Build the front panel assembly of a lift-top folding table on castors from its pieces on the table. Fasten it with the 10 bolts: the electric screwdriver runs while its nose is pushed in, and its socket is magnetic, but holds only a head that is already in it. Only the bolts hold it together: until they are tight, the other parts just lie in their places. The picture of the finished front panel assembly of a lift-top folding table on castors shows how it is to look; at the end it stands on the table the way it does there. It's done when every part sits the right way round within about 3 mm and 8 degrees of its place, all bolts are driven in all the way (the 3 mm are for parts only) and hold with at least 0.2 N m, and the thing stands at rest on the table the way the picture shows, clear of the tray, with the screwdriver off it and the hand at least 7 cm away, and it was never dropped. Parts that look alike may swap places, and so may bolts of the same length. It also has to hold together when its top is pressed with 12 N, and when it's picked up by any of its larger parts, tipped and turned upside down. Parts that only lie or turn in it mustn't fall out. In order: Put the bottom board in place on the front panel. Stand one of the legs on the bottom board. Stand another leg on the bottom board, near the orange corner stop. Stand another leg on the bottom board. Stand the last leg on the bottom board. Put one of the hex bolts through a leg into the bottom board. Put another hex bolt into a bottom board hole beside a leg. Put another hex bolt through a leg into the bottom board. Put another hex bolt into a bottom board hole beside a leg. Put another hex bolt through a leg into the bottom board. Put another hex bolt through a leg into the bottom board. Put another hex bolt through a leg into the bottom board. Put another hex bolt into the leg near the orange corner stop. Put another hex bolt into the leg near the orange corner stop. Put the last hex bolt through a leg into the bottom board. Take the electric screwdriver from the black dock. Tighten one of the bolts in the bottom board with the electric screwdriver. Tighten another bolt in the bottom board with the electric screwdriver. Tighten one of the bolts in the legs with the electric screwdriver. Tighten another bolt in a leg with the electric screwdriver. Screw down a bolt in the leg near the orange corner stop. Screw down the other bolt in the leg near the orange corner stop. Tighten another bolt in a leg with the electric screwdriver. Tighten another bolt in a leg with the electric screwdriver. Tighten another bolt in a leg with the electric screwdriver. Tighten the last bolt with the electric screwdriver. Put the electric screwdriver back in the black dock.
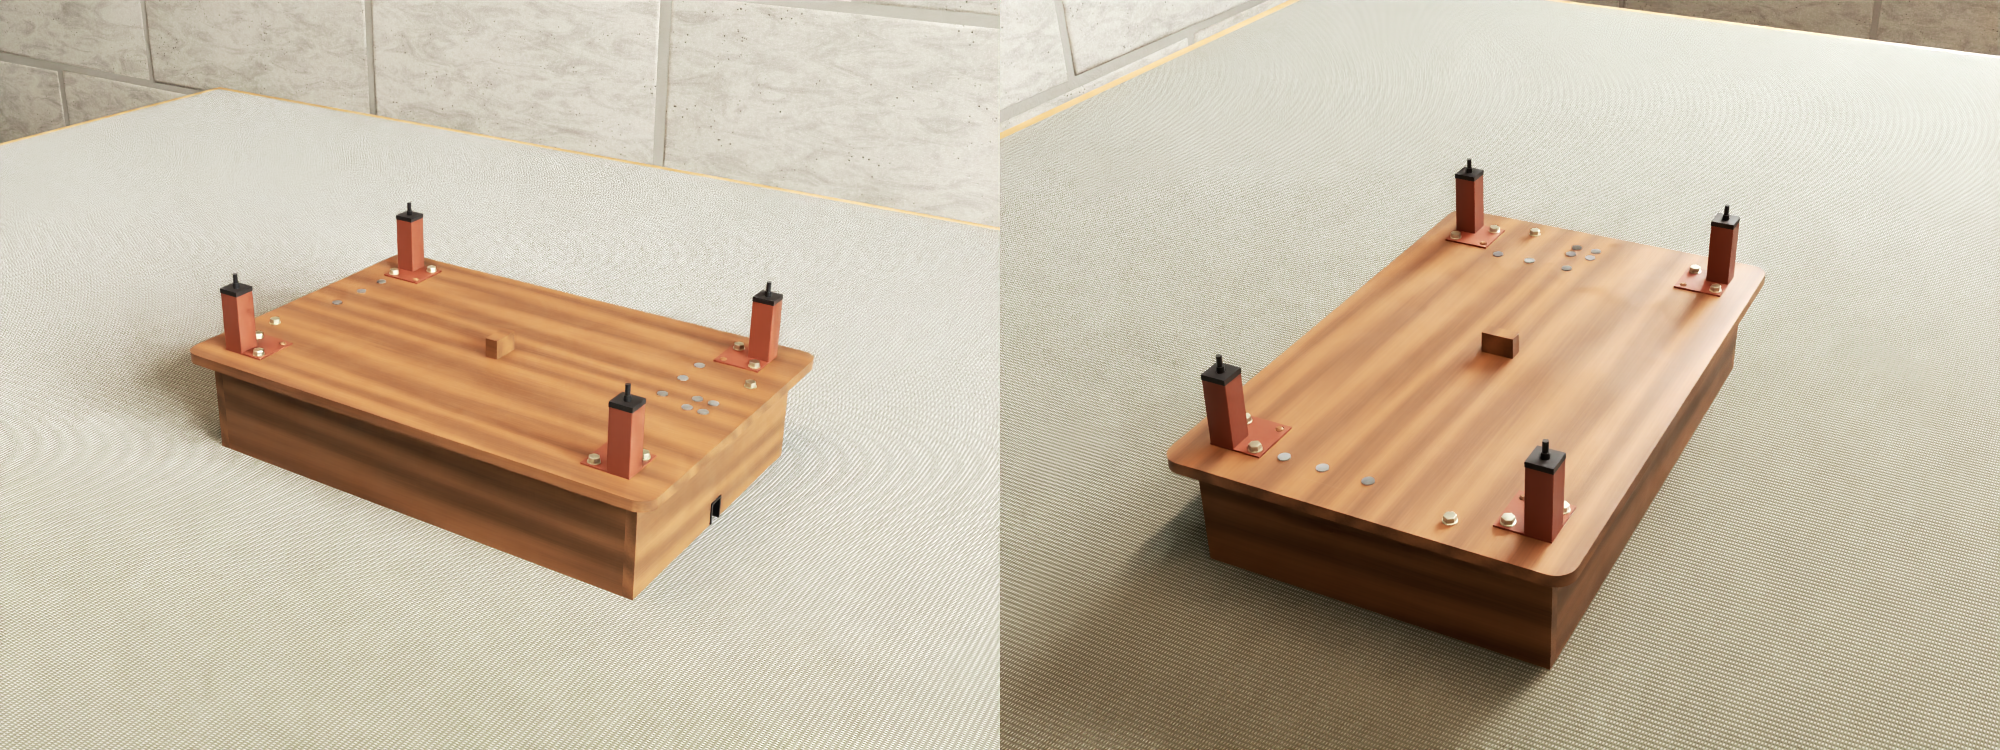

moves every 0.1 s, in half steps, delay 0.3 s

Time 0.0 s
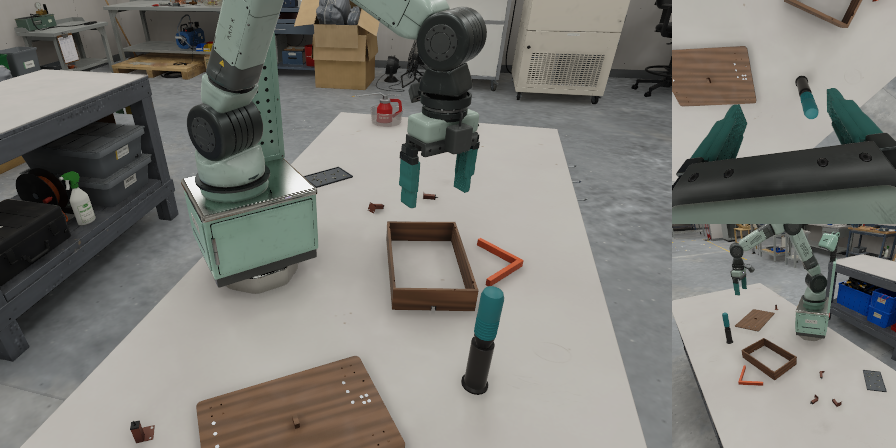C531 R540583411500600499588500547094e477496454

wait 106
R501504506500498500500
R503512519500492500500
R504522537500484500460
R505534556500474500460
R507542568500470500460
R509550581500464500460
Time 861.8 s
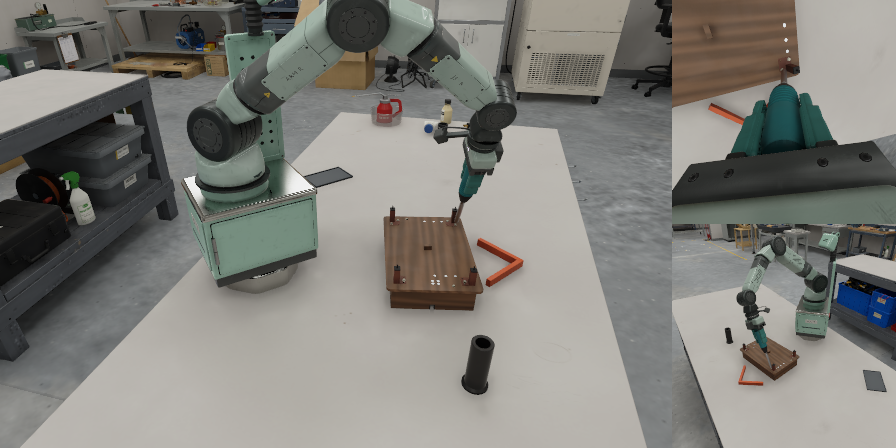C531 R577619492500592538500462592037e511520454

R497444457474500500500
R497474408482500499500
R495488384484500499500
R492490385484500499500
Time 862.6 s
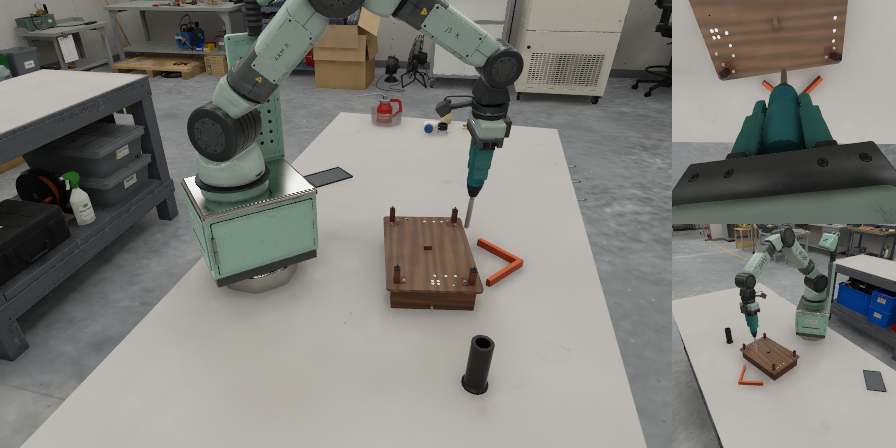C531 R575603468501600508500492600037e501509459

R499506455494500499500
R500514478
R499512492498500500500
R501506496
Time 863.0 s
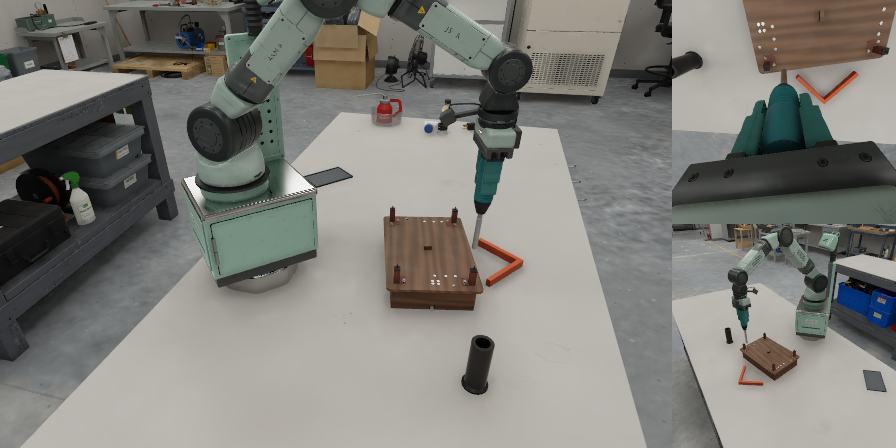C531 R574603451501600500500500600037e500509456

hold
R500500500
hold
hold
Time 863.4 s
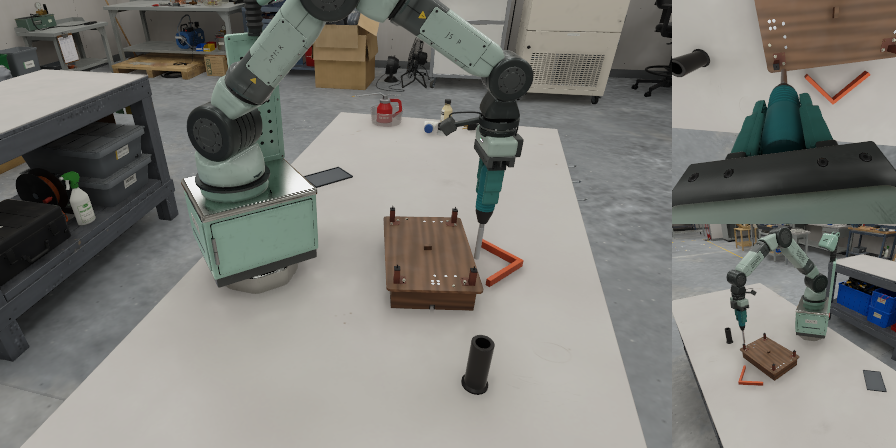C531 R574605449501600499500501600037e501510455

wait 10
R498510500498500500500
R496528501
R493538503
R495538503
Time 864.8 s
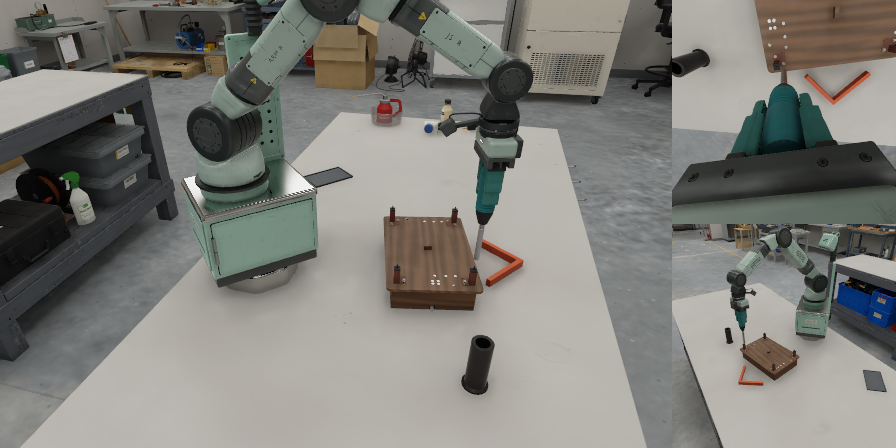C531 R574606449501600499500501600037e501510455

R498530502
R500518502
R500508500
R500504500498500500500
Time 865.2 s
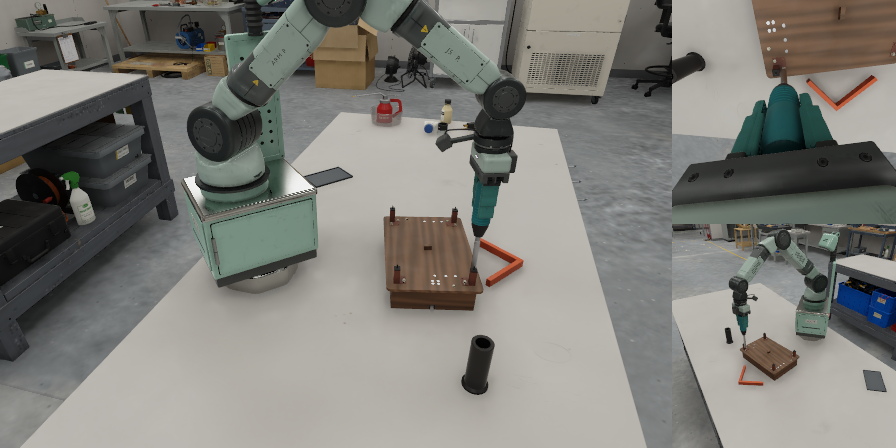C531 R573615450501600499500501600037e504512455

hold
R500500500
hold
hold
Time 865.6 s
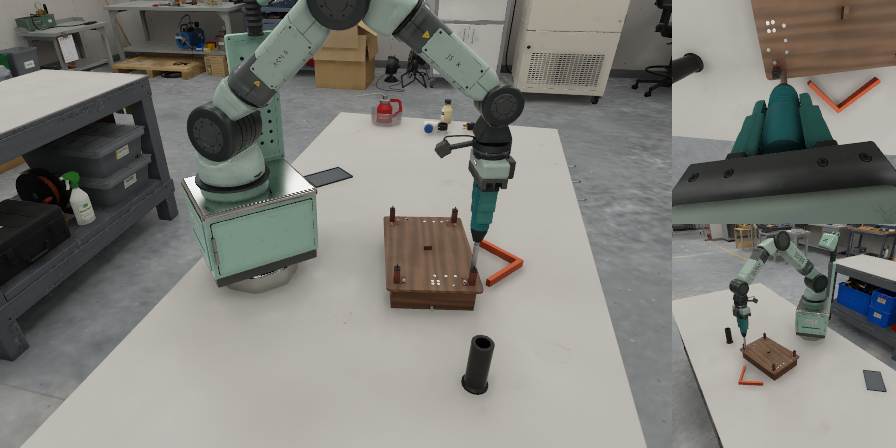C531 R573617450502600498500502600037e504513455

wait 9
R500498502
hold
hold
hold
hold
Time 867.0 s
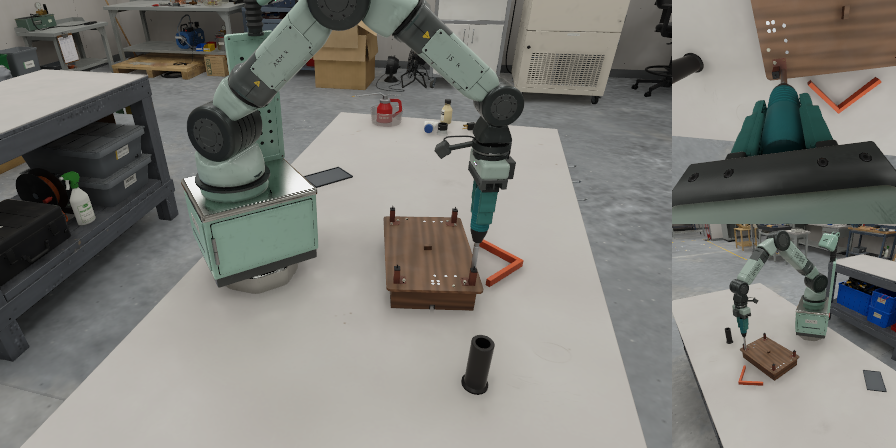C531 R573617450502600498500502600037e504513455

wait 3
R500500500
R500504500
R500510500
R500512500
R500512500
R500514500
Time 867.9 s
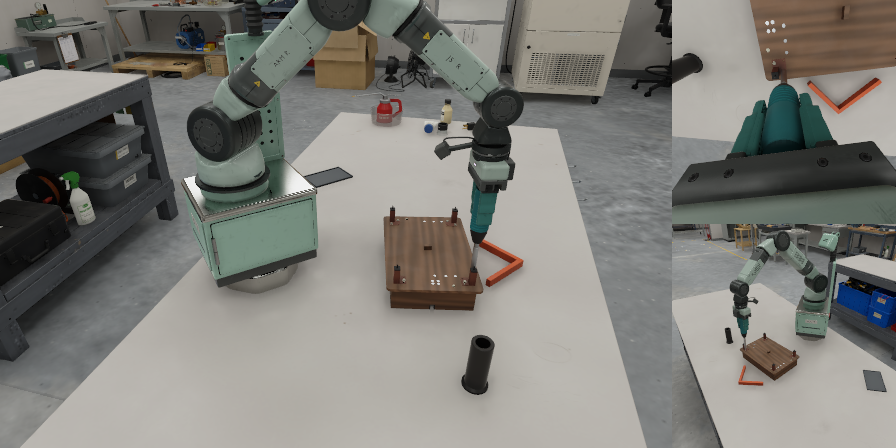C531 R573618450501600498500502600037e505514455

hold
hold
R500510498
R500512498
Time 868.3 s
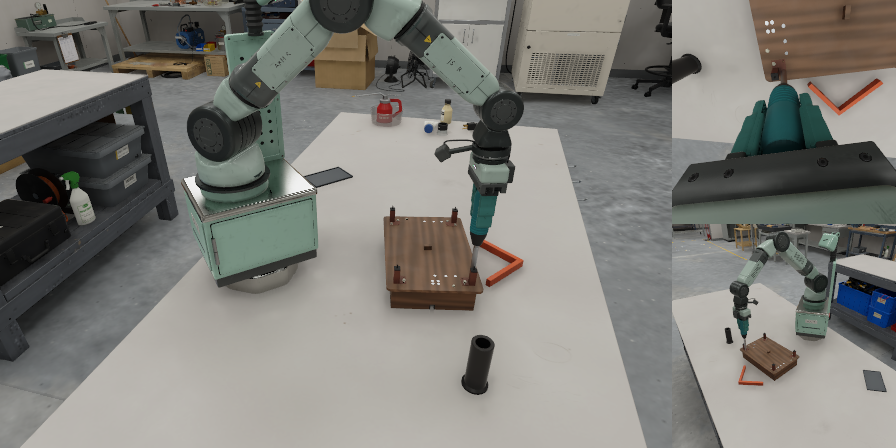C531 R573619450501600498500502600037e505514455

hold
R500512500498500498500
hold
hold
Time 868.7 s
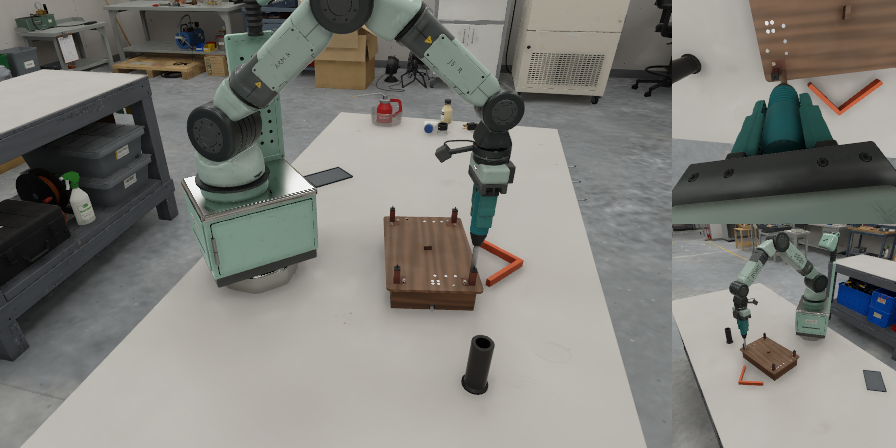C531 R573619450501600498500502600037e506514455

R500512498
hold
hold
R500512500
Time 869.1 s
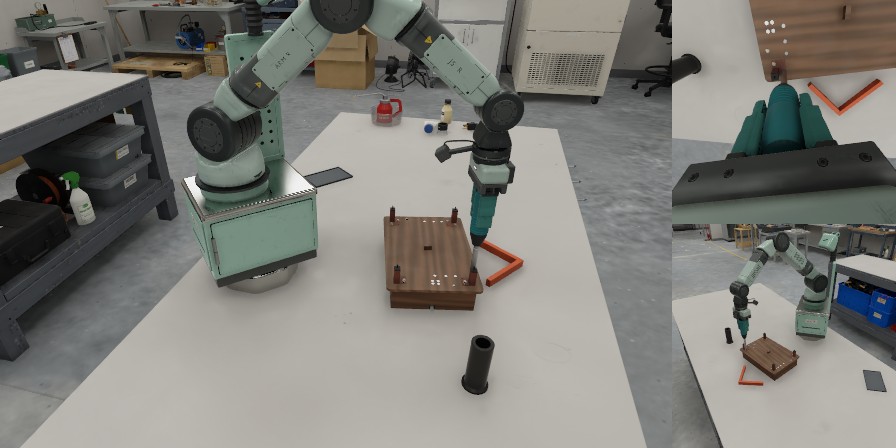C531 R573619450501600498500502600037e506514455

hold
hold
R500512498
hold
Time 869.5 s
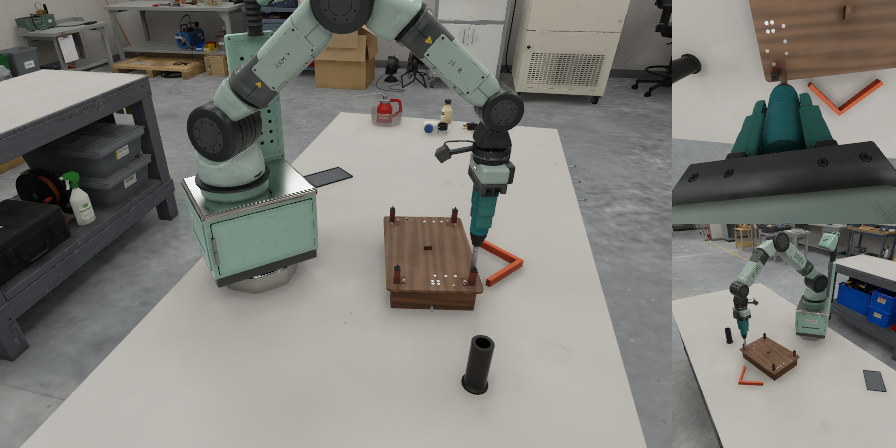C531 R573619450501600498500502600037e506514455

hold
R500512500
hold
R500512498
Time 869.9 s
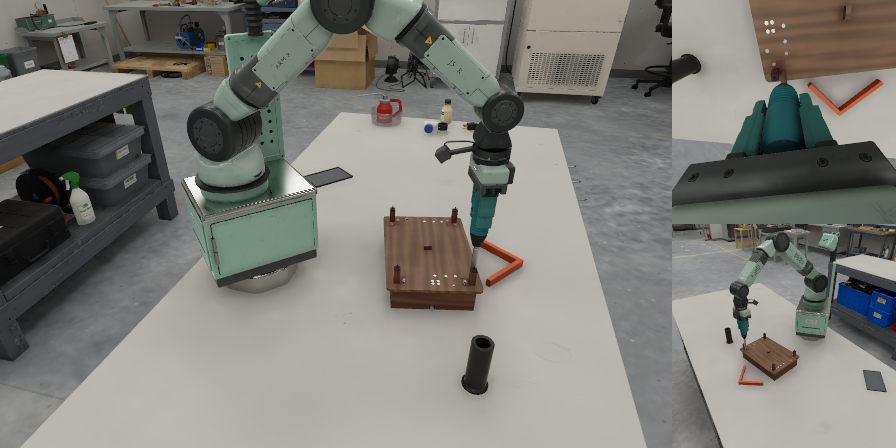C531 R573619450501600498500502600037e506514455

hold
hold
R500512500
hold
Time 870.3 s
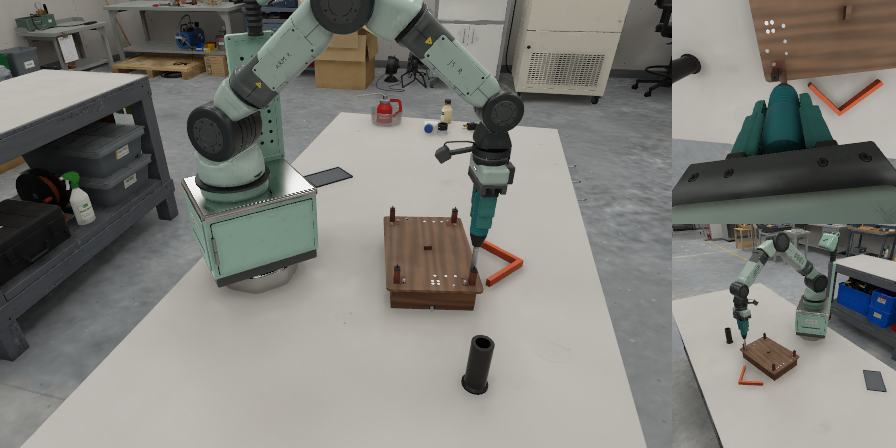C531 R573620450501600498500502600037e506515455

hold
R500512498
hold
hold
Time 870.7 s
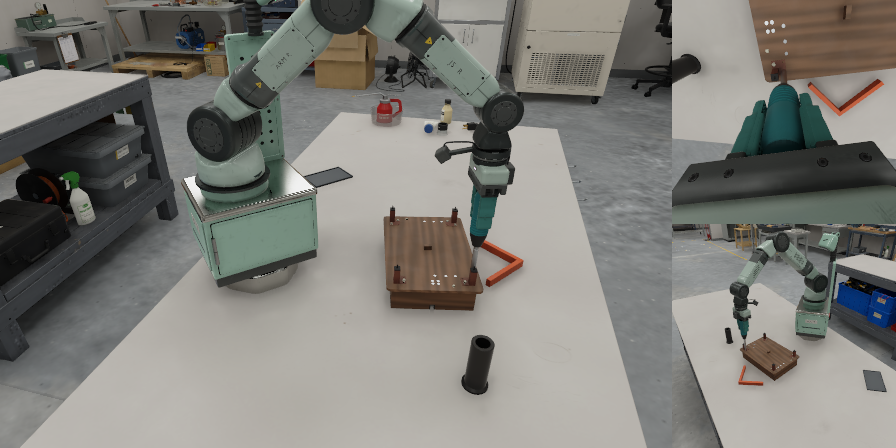C531 R573620450501600498500502600037e506515455

R500512500
hold
hold
R500512498
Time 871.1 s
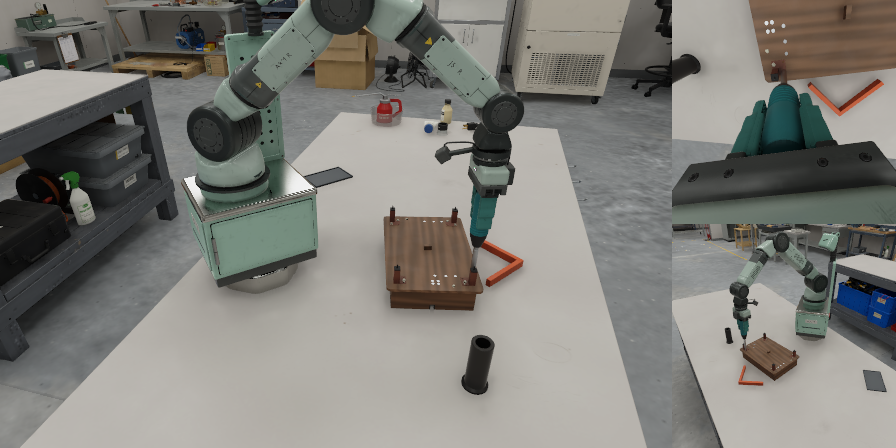C531 R573620450501600498500502600037e506515455

hold
hold
R500512500
hold
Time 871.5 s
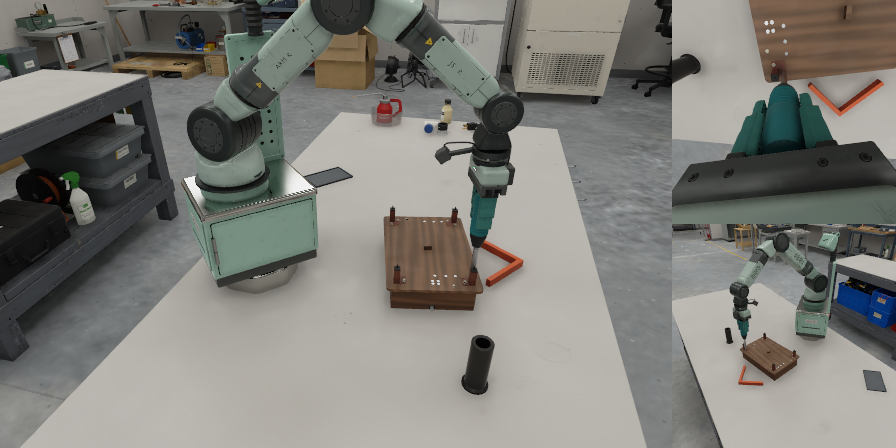C531 R573620450501600498500502600037e506515455

hold
R500514498
hold
R498512500
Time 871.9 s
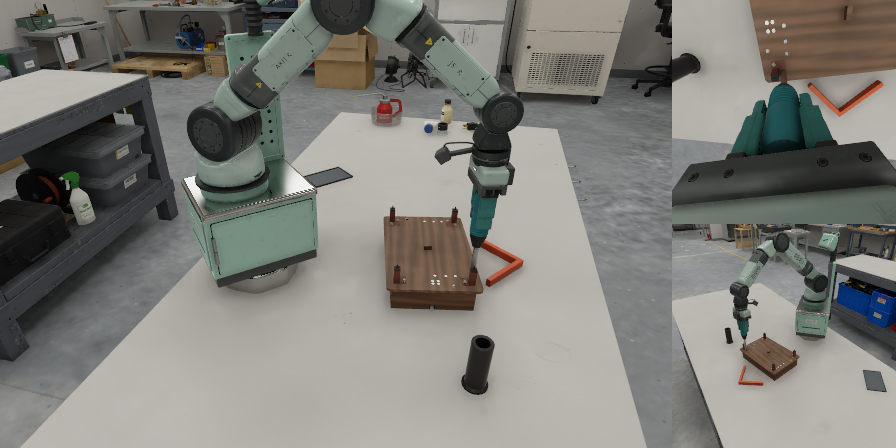C531 R573620450501600498499502600037e506515455

hold
hold
hold
hold
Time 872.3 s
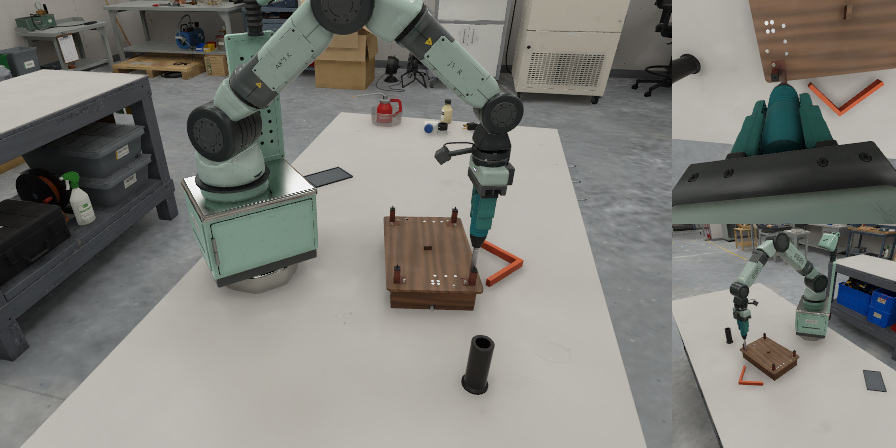C531 R573620450501600498500502600037e506515455

hold
hold
hold
Re507504509
hold
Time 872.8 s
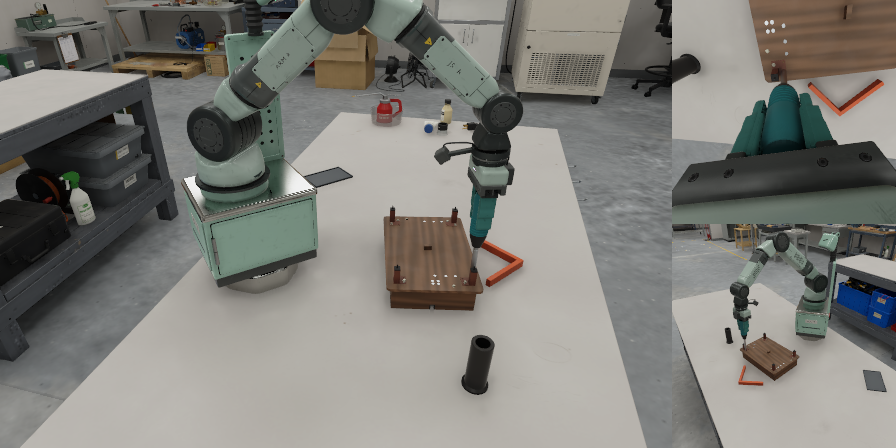C531 R573620450501600498500502600037e506514455

R500512500
hold
R500504502496500499500
R499498508492500499500
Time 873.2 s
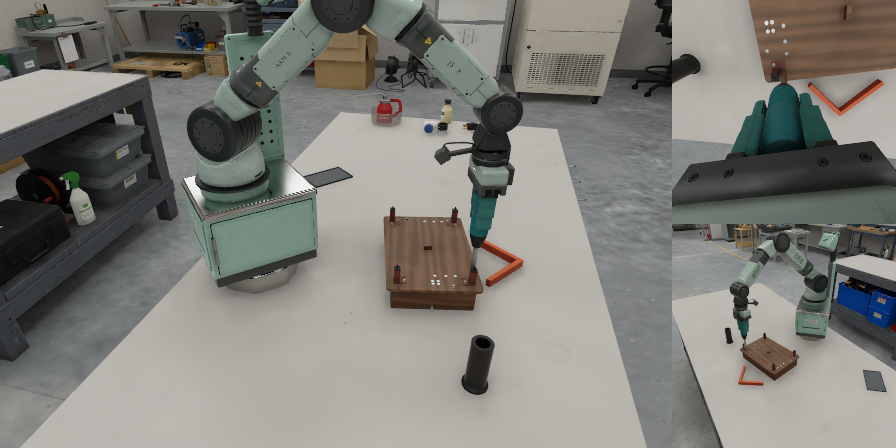C531 R573620450501600498500502600037e506514456

R499500518484500499500
R499504528476500500500
R500508536469500501500
R500512538467500501500
R500512538468500499500
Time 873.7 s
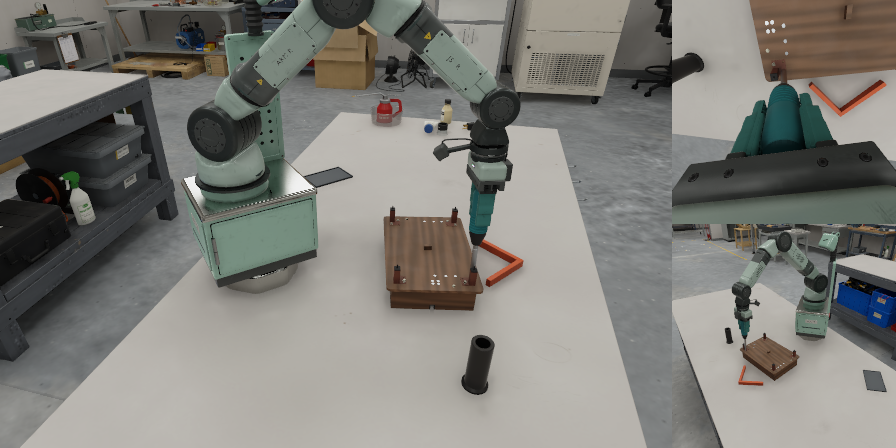C531 R573619453501599489500511599037e507513464

R499512532472500499500
R500510524478500500500
R500506514488500500500
R499500506
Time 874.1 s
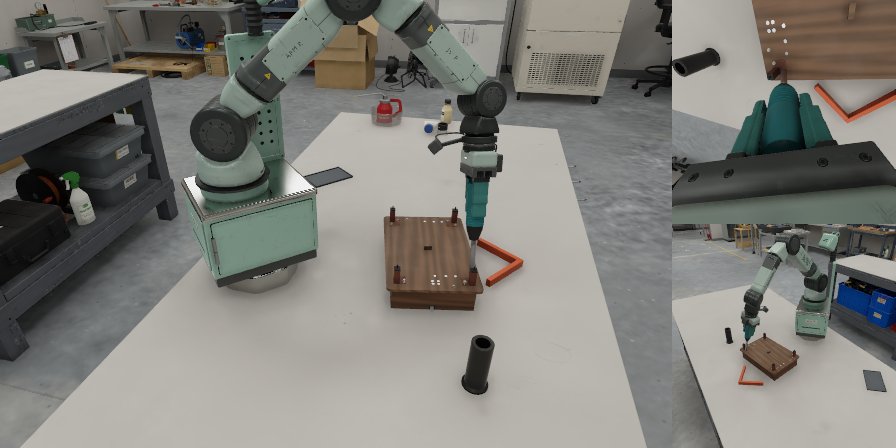C531 R573621461501595468500532595037e510514477

R500492500
R501484496502500500500
R501482496502500500500
R500486498502500500500
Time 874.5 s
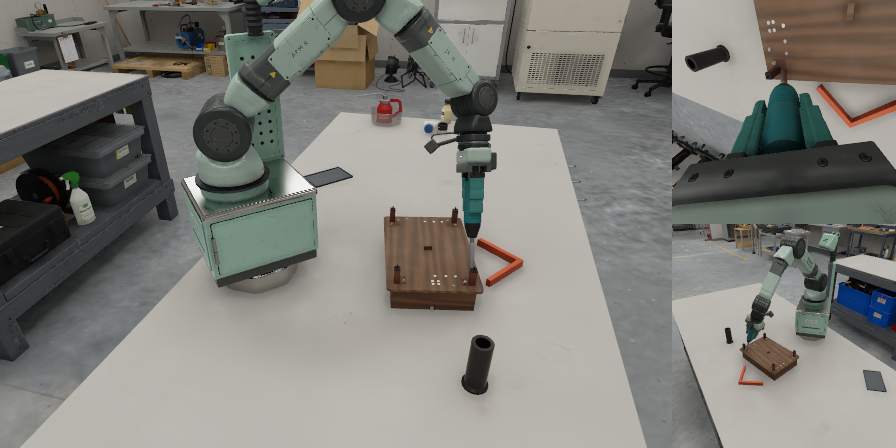C531 R573622465501590457500543590037e511515485

hold
hold
hold
hold
